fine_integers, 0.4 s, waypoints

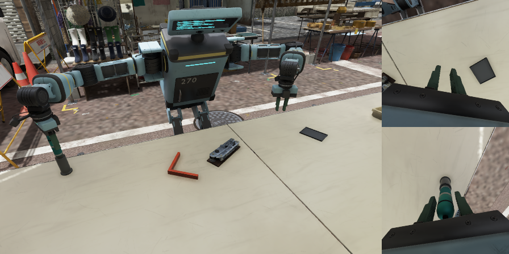R 409 -726 912, -1 0 -100, -87 -49 1, 46. L 454 335 892, 1 0 -100, 43 90 0, 24. Base. Camera 1265 -419 1413, -81 26 -52, 32 95 -3
40944,-72558,91219,27077,-15865,-80,4590,45418,33466,89221,6917,30592,16,2393,0,0,0

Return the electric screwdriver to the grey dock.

40922,-72554,92998,27077,-15882,-59,4590,45398,33447,89244,6916,30592,14,2393,0,-17,-1
